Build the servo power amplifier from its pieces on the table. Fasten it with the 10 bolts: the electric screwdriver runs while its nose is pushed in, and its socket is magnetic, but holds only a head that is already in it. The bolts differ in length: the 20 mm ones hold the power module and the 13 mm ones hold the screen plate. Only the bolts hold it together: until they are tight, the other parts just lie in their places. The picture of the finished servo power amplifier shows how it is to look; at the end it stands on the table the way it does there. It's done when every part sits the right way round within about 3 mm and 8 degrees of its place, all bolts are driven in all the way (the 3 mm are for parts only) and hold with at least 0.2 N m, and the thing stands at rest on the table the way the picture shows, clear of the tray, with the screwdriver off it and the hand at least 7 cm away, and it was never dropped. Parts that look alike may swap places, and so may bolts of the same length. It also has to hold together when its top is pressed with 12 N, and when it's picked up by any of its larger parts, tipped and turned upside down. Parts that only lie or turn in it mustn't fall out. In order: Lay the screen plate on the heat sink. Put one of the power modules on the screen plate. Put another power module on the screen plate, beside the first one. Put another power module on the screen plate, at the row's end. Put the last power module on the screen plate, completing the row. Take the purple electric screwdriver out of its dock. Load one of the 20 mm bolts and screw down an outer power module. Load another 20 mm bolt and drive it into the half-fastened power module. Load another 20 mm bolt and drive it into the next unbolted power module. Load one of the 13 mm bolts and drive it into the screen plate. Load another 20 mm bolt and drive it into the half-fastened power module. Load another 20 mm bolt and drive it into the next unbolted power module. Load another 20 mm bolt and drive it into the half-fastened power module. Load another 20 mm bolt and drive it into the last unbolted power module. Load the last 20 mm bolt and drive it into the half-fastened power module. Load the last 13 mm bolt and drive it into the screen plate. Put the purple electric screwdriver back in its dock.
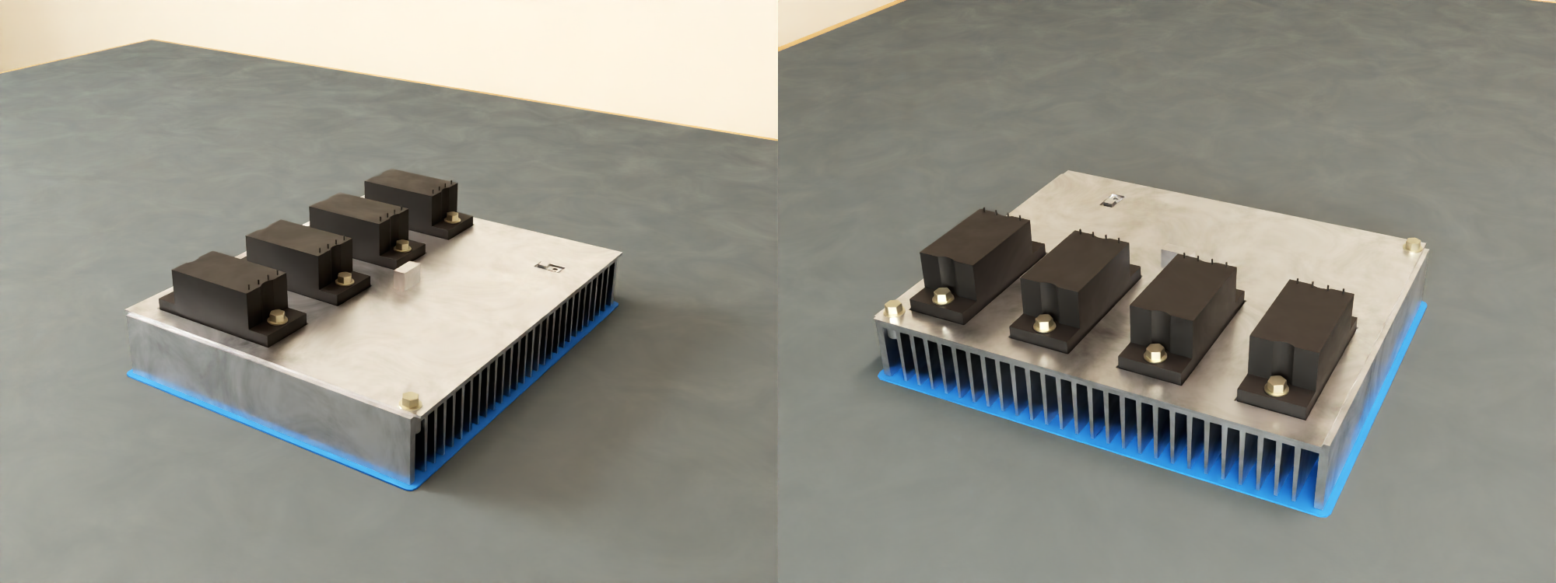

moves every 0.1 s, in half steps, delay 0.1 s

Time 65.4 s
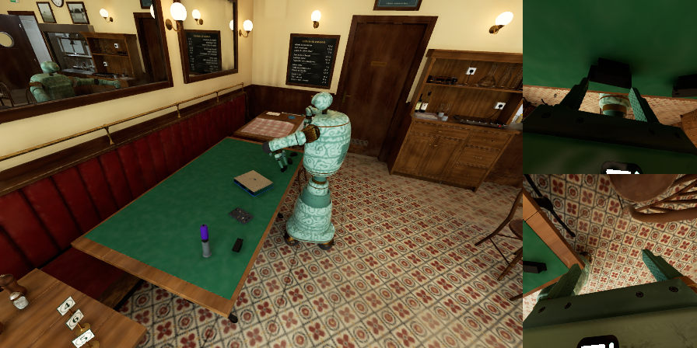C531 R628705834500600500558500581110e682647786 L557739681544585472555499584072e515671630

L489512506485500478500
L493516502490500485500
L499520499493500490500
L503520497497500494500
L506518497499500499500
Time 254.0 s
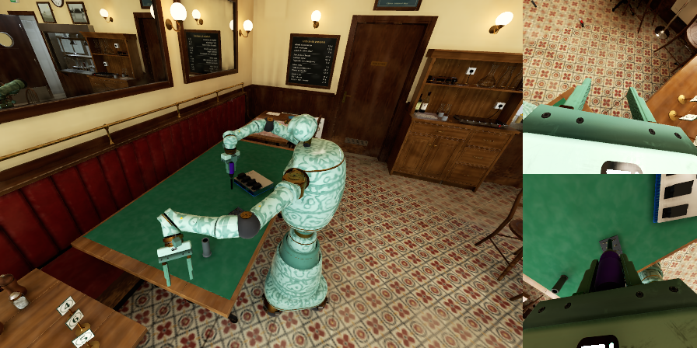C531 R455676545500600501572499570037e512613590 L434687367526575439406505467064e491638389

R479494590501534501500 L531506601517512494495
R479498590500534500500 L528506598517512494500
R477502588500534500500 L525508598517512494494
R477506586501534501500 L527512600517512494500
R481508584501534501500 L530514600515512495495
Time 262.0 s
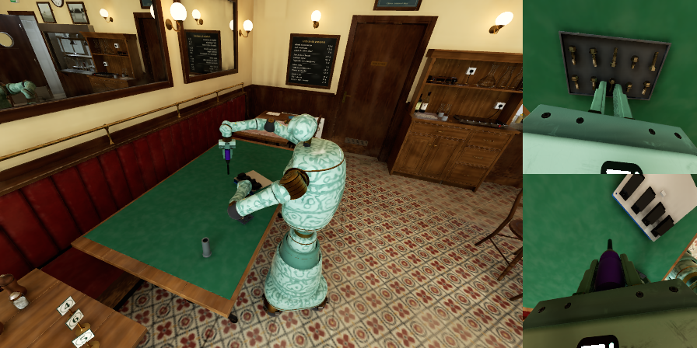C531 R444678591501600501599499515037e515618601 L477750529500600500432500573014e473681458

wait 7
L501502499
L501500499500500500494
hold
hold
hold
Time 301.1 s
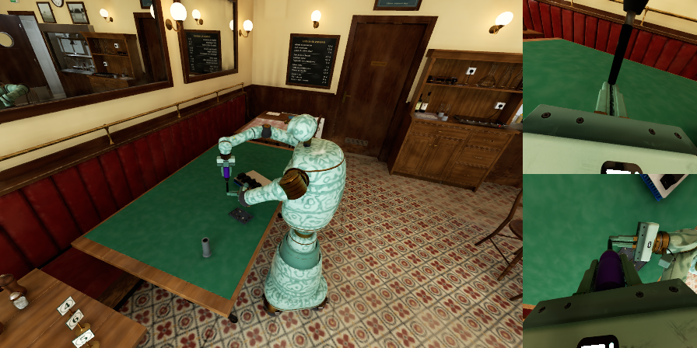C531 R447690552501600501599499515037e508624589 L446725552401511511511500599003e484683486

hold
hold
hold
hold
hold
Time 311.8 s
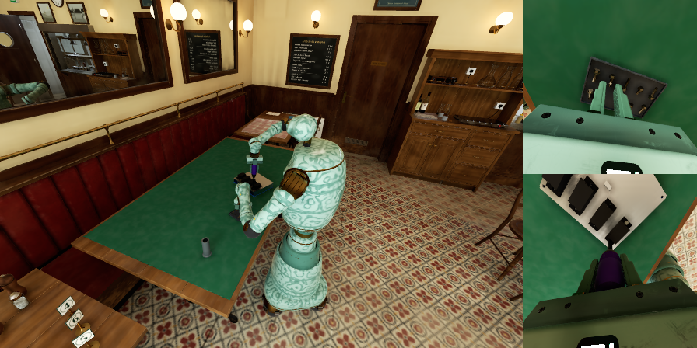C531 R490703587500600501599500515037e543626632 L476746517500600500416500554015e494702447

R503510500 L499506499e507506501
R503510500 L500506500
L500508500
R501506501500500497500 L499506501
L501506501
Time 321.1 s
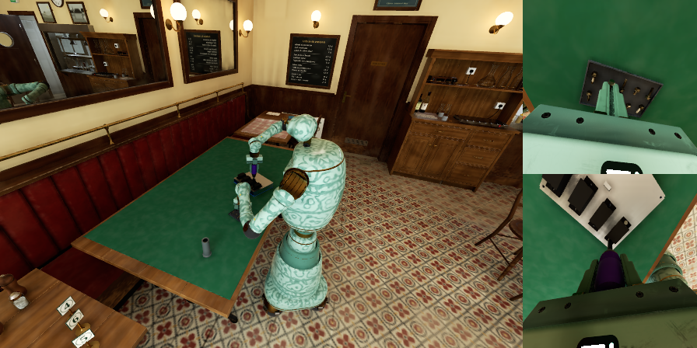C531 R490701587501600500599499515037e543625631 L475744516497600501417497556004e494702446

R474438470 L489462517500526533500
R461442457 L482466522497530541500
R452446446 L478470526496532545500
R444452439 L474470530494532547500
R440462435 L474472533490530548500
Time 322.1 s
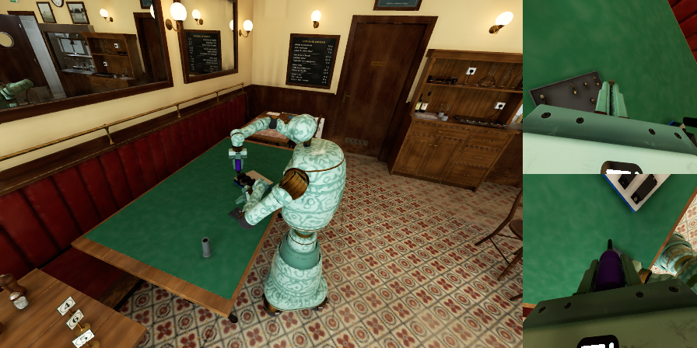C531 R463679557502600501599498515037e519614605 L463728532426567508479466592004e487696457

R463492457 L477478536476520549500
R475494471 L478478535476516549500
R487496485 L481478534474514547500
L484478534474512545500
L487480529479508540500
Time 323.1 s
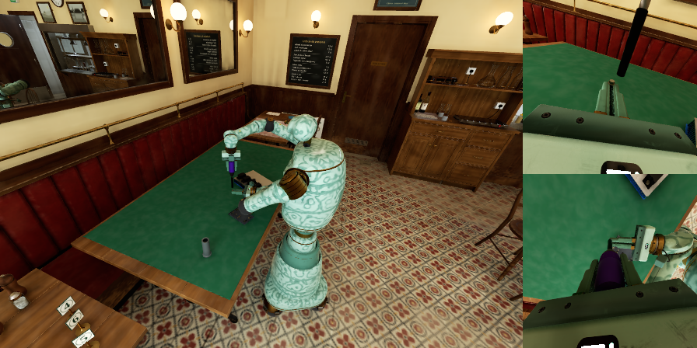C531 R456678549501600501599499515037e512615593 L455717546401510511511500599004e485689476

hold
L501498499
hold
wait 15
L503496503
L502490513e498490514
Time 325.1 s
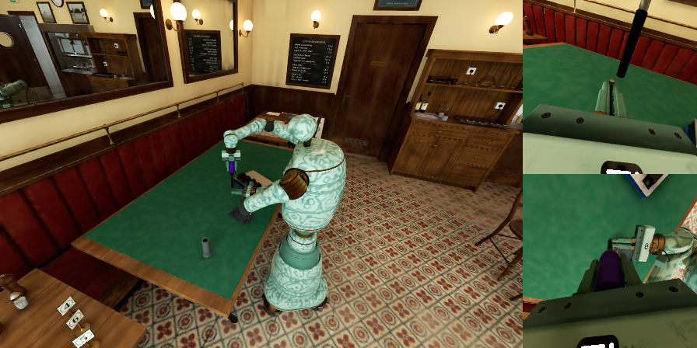C531 R456678549501600501599499515037e512615593 L454717546401510511511500599004e485689476

L500486517
L500484511
L500488503
L500490500
L500490500
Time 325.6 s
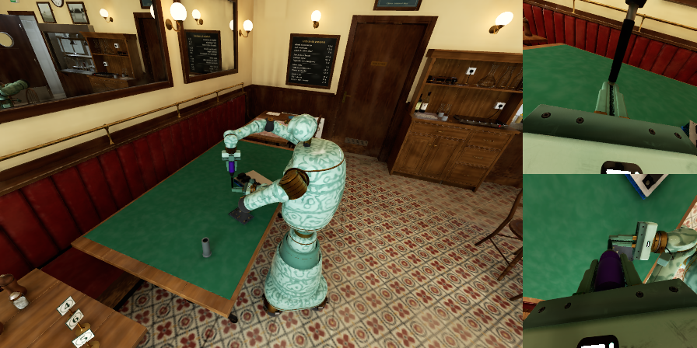C531 R456678549501600501599499515037e512615593 L454714549401510511511500599004e484687479

L500488500
L501488499
L501488499
L501488499
hold
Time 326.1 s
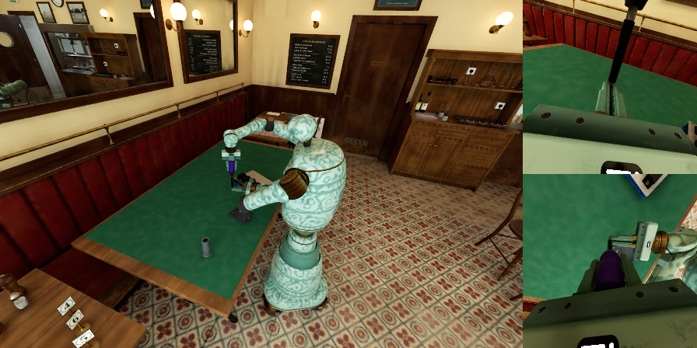C531 R456677549501600500599499515037e512614593 L454713549401510511511500599004e484687478

L503492500500500503500
L503496500
hold
hold
hold
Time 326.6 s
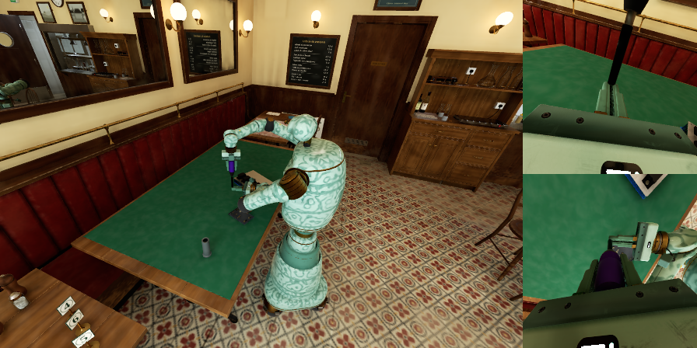C531 R456677549501600500599499515037e512614593 L454712549401510511511500599003e483687478

hold
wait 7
L500496500501500501517
hold
hold
hold
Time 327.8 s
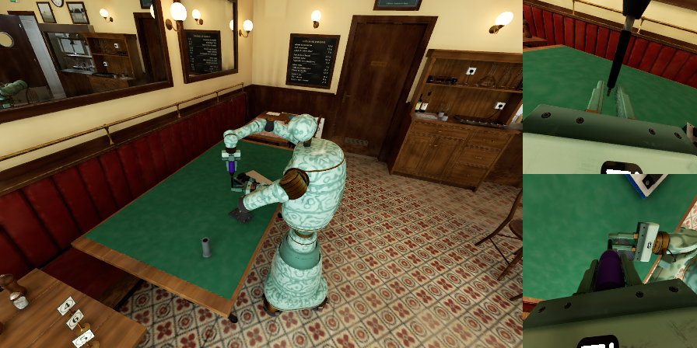C531 R456678549501600501599499515037e512615593 L454712549401509512511499599020e483687478

L504502498
L508502497
L514500497
L523502497
R501496501 L528504496500500497500
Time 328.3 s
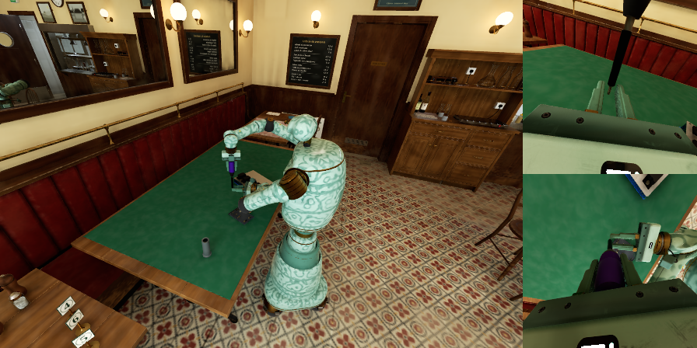C531 R456678549501600501599499515037e512615593 L456712549401510511511499599020e484688478

R507496510 L524506498503498491500
R513494521 L513508498507498484500
R522494538 L494510500515496473500
R531494554 L476512499519494463495
R539494570 L465514497520492456500e471478484
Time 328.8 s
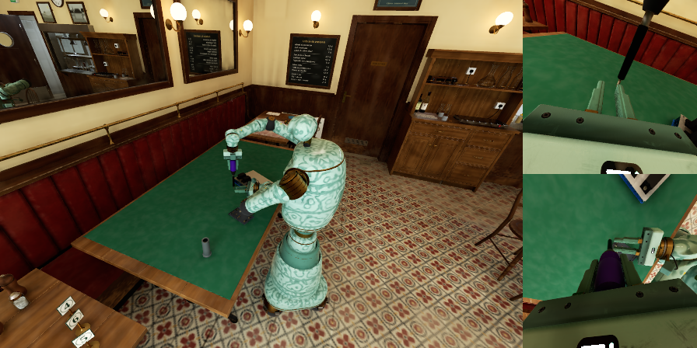C531 R458677554501600501599499515037e515614598 L459714548403522511509492599020e486691476

R545492581500500500500 L459516491521488451500
R549492582 L463518484523486450500
R552492582 L471522475523484450500
R553494583 L485526469520480450500
R553500586 L496530466517478450500e492502468
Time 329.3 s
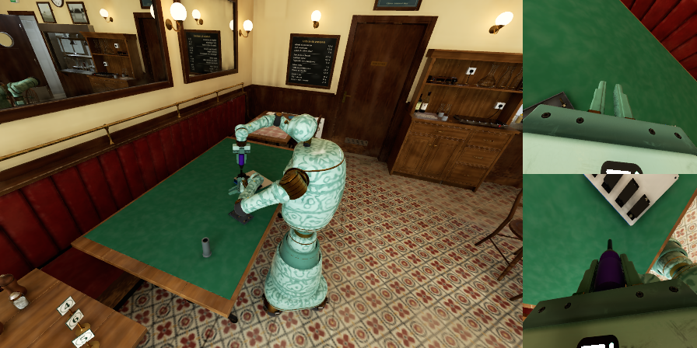C531 R470676575500600500599500515037e529612617 L450720545421560509489472595015e479686469

R553506586 L509530464514478450500
R552508582 L520528461513476452500
R549516579 L534530461510474452500
R546526576 L544532465508472450500
R540540565 L549528472504470452500
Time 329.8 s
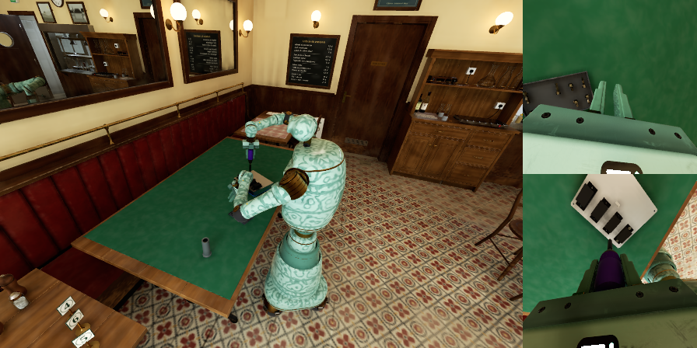C531 R484679598500600500599500515037e548614631 L453729535455589505455473585015e480689461

R533552550 L550526479501472452500
R522552535 L545526485500476459500
R515548519e512518508 L536526488499478466500
R509538508 L527526489499484477500
R504528504 L515522492498492487500
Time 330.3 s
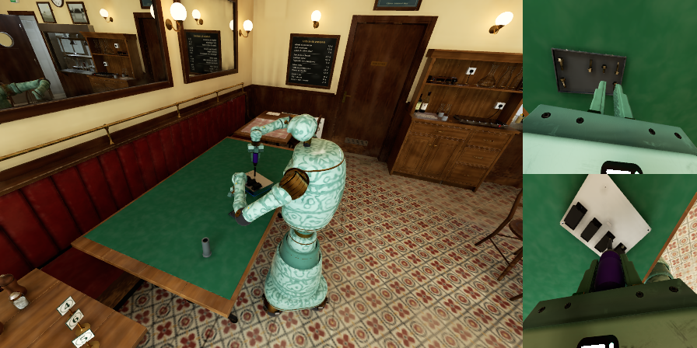C531 R492693610501600500599499516037e557621637 L466736529494600501428495570015e483692459

R501518501 L507518496500496494500
R501508501 L501512499
R501502499 L499506499500500500500
L500500500
R501496499
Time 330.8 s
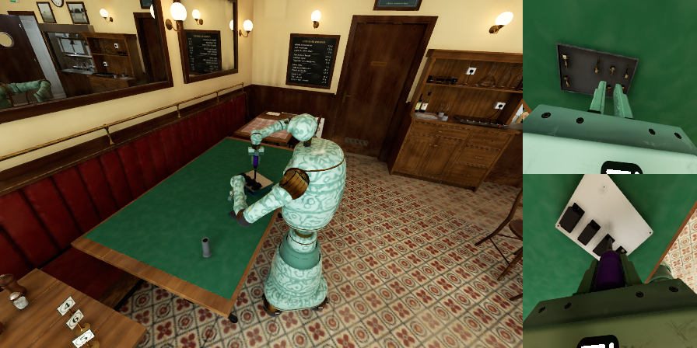C531 R492698611501600500599499515037e557623637 L467741528500600501425500566015e484693458

hold
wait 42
R501500499 L501502499
R500502500 L500504497
R500502500 L498504496500498500500
R500502497 L498504496
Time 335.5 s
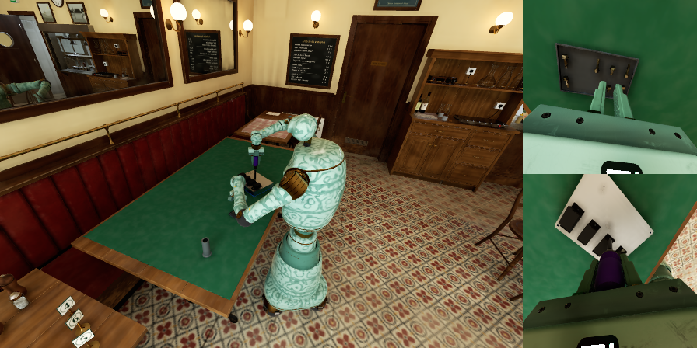C531 R492698611501600500599499515037e557624637 L467741528500600501425500566015e484694458

R501502499 L498504496500498500500
R501502499 L498506496500498500500
R501504499 L500506497500496500500
R501506499 L500506497
R500506500 L500506497500498500500
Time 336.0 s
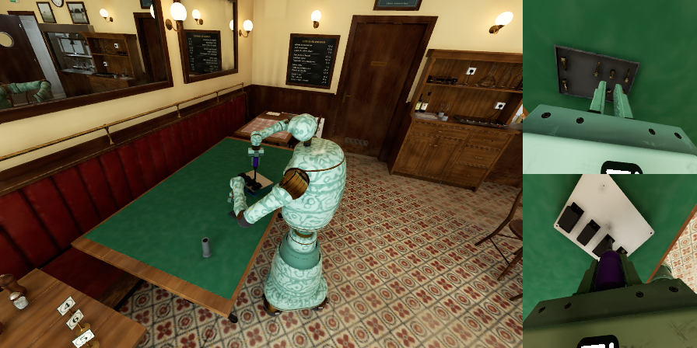C531 R492700611501600501599499515037e556624637 L467743527500600500424500565015e485694458

R500506500 L498506496500498500500
R501506499 L498506496500498500500
R503504500 L498506496500498500500
R503504500 L498506496500498500500
R501506499 L497506497500498500500
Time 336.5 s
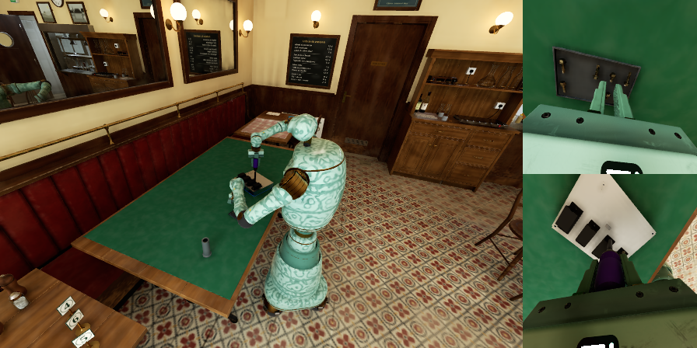C531 R492703611501600500599499515037e556626637 L466745527500600500422500563015e485695457

R501506499 L497506497500498500500
R500506500 L500506497
R500508500 L500506500
R500508500 L500506500
R500508500 L500506500
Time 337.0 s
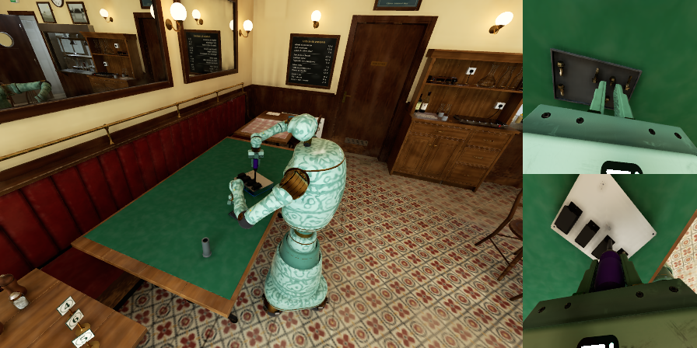C531 R492704611501600501599499515037e556626637 L466747526501600500422500562015e486695457

L499506501
L499506501
R501508501 L500506500
L503504500
R501508501 L501504501
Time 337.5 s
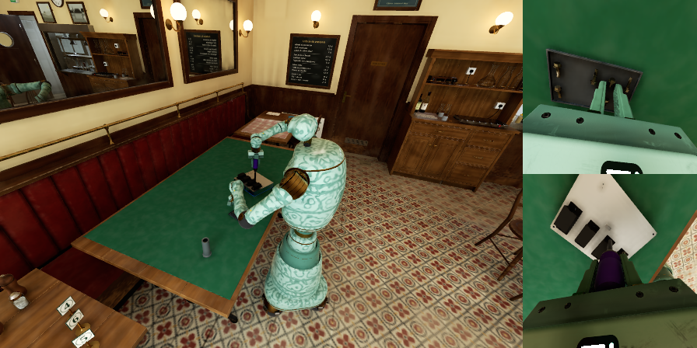C531 R492704611501600501599499515037e555626637 L465749526500600500422500562015e486695457

hold
hold
L500498500501500501493
hold
hold
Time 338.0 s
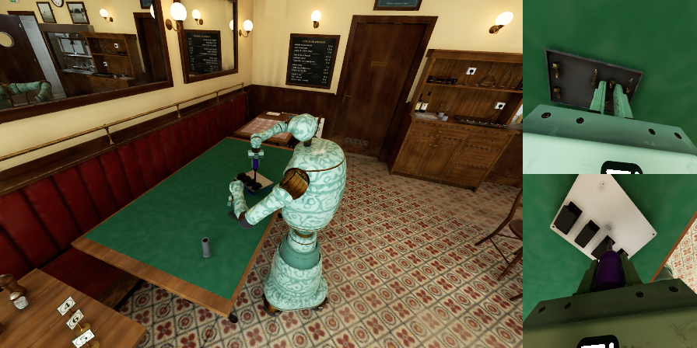C531 R492704611501600500599499515037e555627637 L466749526500600501422500562008e487696457

L499500499
R500508503 L498500496
L497500494
R500508500
L499500499
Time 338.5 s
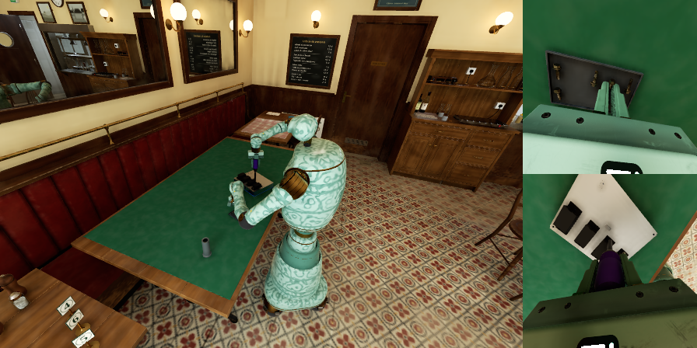C531 R492705611501600500599499515037e555627637 L465749526500600501422499562006e487696456

hold
L500500500499500499494
hold
hold
hold
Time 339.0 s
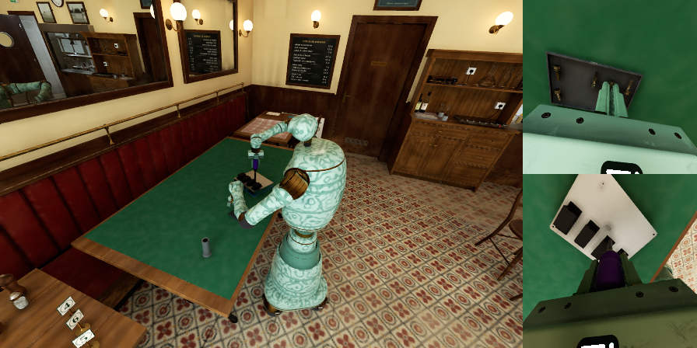C531 R492705611501600500599499515037e555627637 L465750525501600500422500562004e486696456

hold
hold
R500508500
hold
R501506501
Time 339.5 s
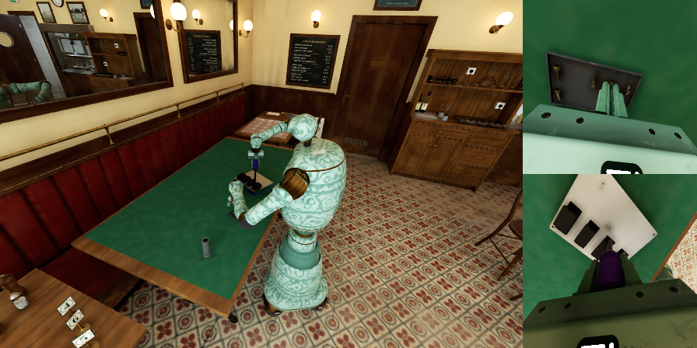C531 R492705611501600501599499515037e555627637 L465750525501600500422500562004e486696456

R503506500
hold
R500506500
hold
hold
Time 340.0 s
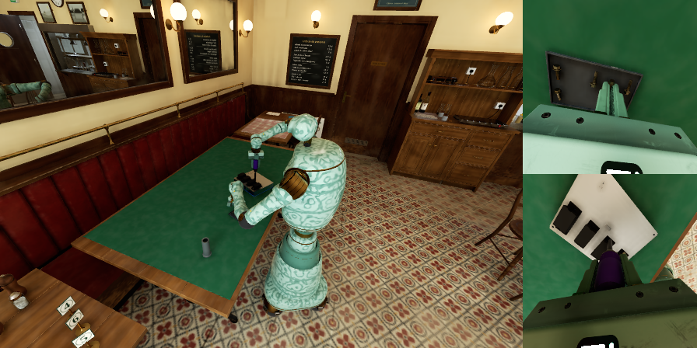C531 R492705611501600501599499516037e555627637 L465750525501600500422500562004e486696457

hold
R501506501
hold
R501508501
hold
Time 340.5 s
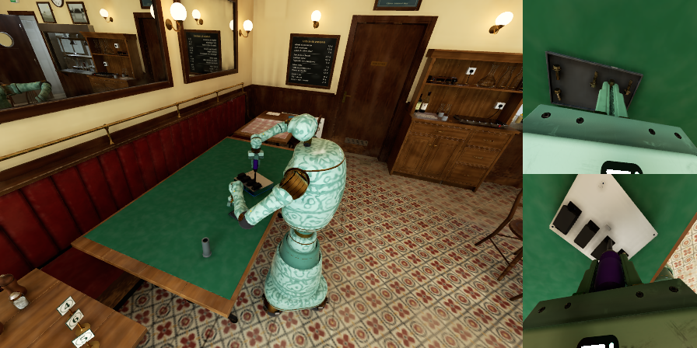C531 R492705611501600500599499516037e555627637 L465750525501600500422500562004e486696457

hold
hold
hold
hold
R501508501
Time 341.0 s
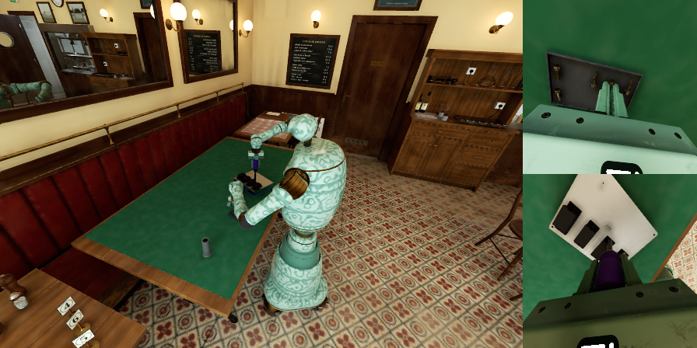C531 R492706611501600500599499516037e555627637 L465750525501600500422500562004e486696456

hold
hold
R501506501
hold
hold
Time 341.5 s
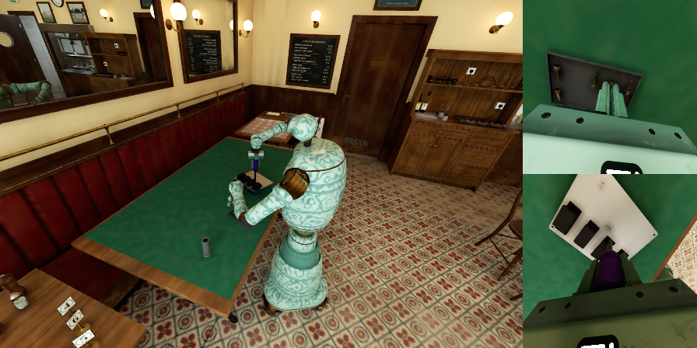C531 R492706611501600500599499516037e555627637 L465750525501600500422500562004e486696456

hold
hold
hold
hold
hold
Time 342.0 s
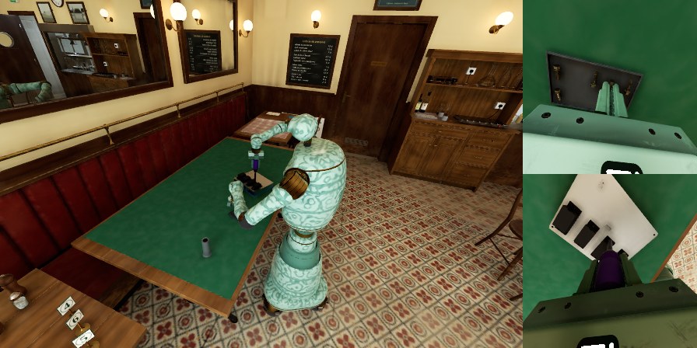C531 R492706611501600500599499516037e555627637 L465750525501600500422500562004e486696457

hold
hold
hold
hold
hold
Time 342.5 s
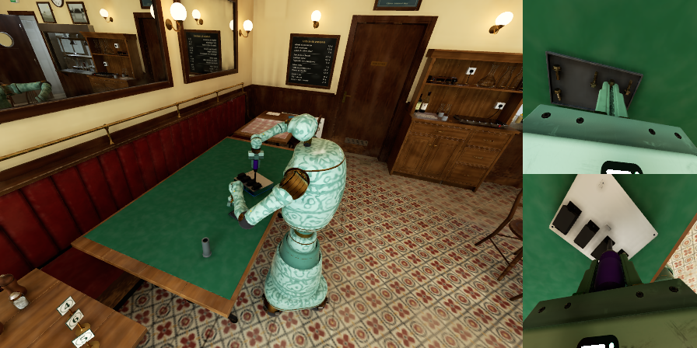C531 R492706611501600500599499516037e555627637 L465750525501600500422500562004e486696457

hold
hold
hold
hold
hold
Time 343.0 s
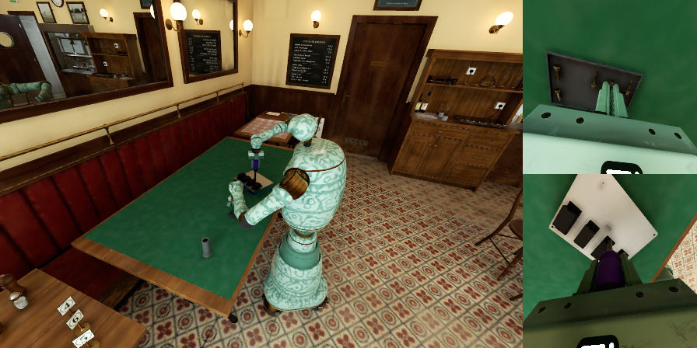C531 R492706611501600500599499516037e555627637 L465750525501600500422500562004e486696457

hold
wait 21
R501504501 L500496500
R501498501 L500492500
R500490500 L499484501501500501500
R500480497 L497474500502502504500
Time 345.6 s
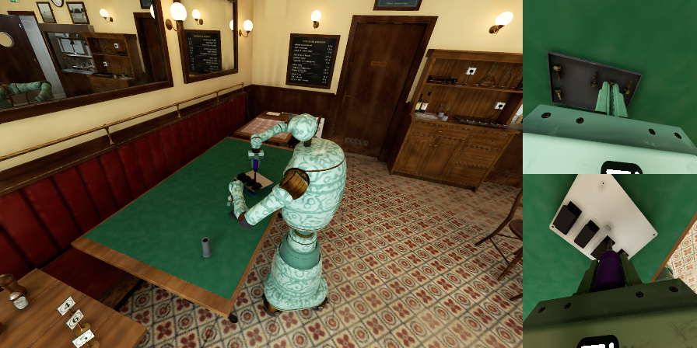C531 R492705611501600500599499516037e556627637 L465749525500600500422500562004e486695456

R495464490 L496468502504508507500
R487448479 L493466504509518514500
R475444468 L486470512511526521500
R458448455 L481476518514534529500
R449456449 L477480525517540535500
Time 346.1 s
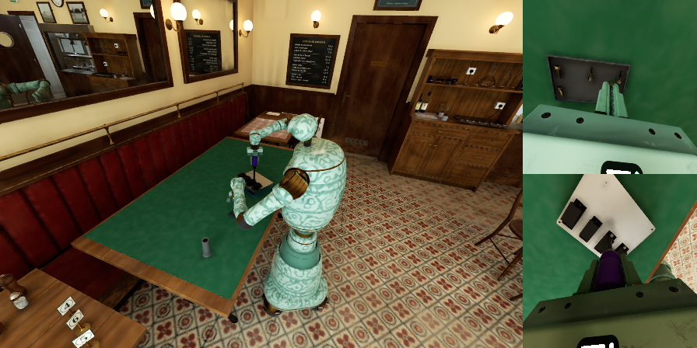C531 R489696607501600501599499515037e553622636 L463741527490599507430488571004e484694453

R439466440 L474484528514542538500
R432476433 L470486526511540541500
R430486428 L470488529511540544500
R430492428 L470490529510538545500
R430498428 L471488531506536547500
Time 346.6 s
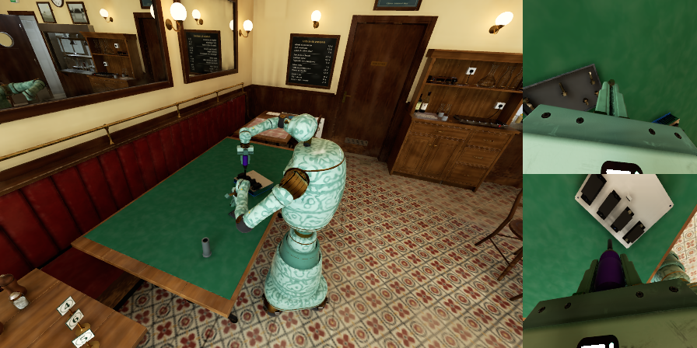C531 R472688590501600501599498515037e534619624 L455737535462588527471461587004e484694448

R429502427 L473488532503534549500
R430504428 L473492532501532551500
R433506431 L471494531499532551500
R434506433 L473492529497528552500
R440506435 L477492528496526554500
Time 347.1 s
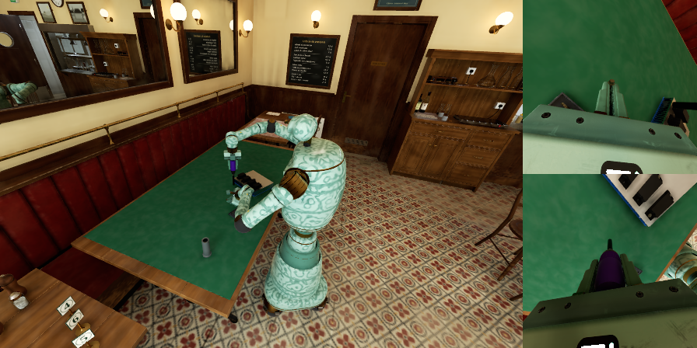C531 R453689571502600500599498515037e516622604 L447734544438565545520458589004e482692447

R447506442 L477492528495522555500
R458504452 L478492526493520554500
R471500467 L479494525493516554500
R482498481 L482496522493512551500
R491496492 L488494516494510541500
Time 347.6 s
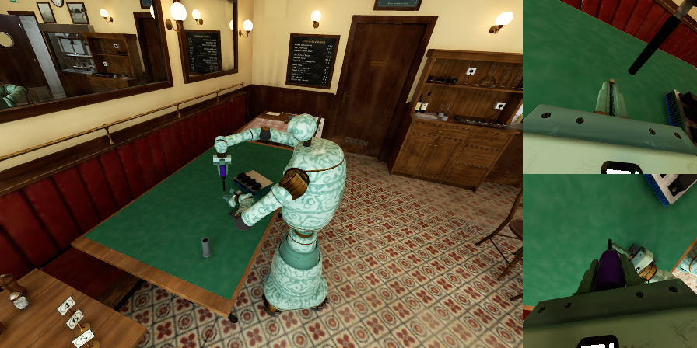C531 R440691556501600500599499515037e506627583 L440732551423532556553483583004e483692451

L493492510495506528500
L496492504496502516500
L497494500499500507500
L500496500500500503500
hold
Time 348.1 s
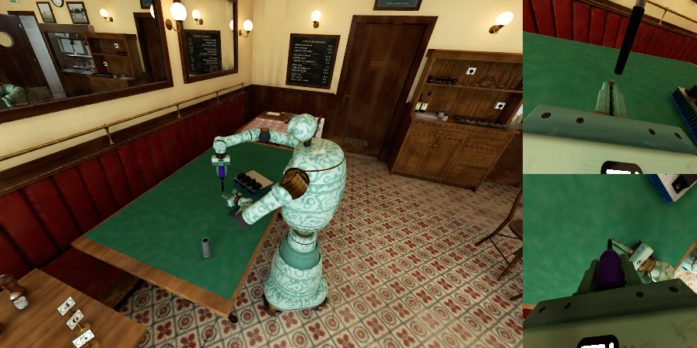C531 R438691555501600501599499515037e506627581 L438730554421515559559500580004e483693455

hold
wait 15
L499494504
L496488513
L496484516
L499486510
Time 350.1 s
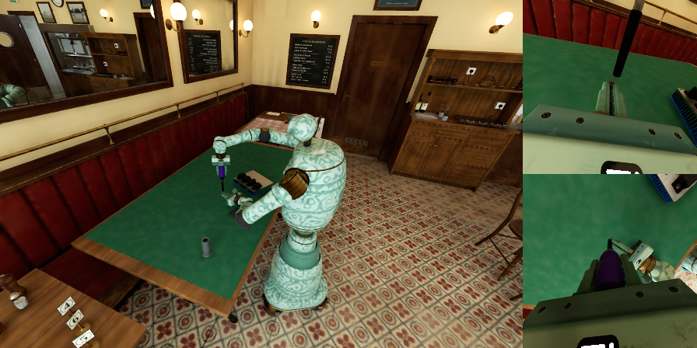C531 R438691555501600501599499515037e506627581 L438729555421515559560500580004e483693456

L502490504
L503490500
L503488500
L503488500
L501488499
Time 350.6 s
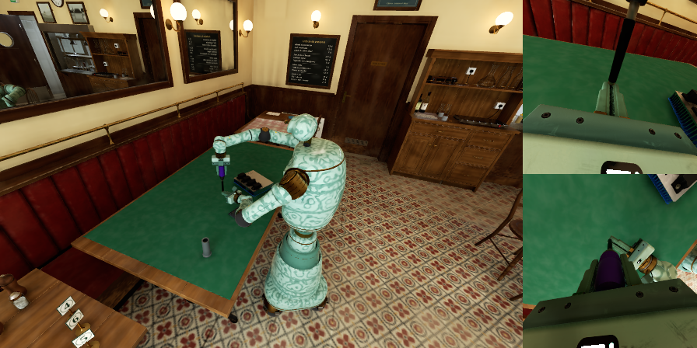C531 R438690555501600501599499515037e506627581 L437727556421516559559500580004e482692456

L501488499
L500488500
Le493496502
hold
hold
